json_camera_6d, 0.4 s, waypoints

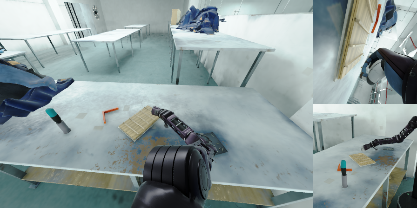R 7 55 843, 18 -14 97, -98 -11 17, 0, tips 15 33 90, 16 42 91, 5 37 60, -8 34 53, -18 33 48. Base. Head -70 39. Camera 639, 0 -78 -63
{"arm": {"position": [0.007, 0.055, 0.843], "rotation": [-0.089, 0.984, 0.155, -0.979, -0.115, 0.167], "gripper": 0.000, "thumb": [0.015, 0.033, 0.090], "index": [0.016, 0.042, 0.091], "middle": [0.005, 0.037, 0.060], "ring": [-0.008, 0.034, 0.053], "little": [-0.018, 0.033, 0.048]}, "base": [0.000, 0.000, 0.000], "head": [-1.230, 0.682]}

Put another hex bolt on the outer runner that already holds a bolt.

{"arm": {"position": [0.026, 0.080, 0.816], "rotation": [-0.285, 0.914, -0.289, -0.949, -0.228, 0.216], "gripper": 0.000, "thumb": [0.015, 0.033, 0.090], "index": [0.016, 0.041, 0.090], "middle": [0.005, 0.037, 0.060], "ring": [-0.008, 0.034, 0.053], "little": [-0.018, 0.033, 0.048]}, "base": [0.000, 0.000, 0.000], "head": [-1.228, 0.682]}
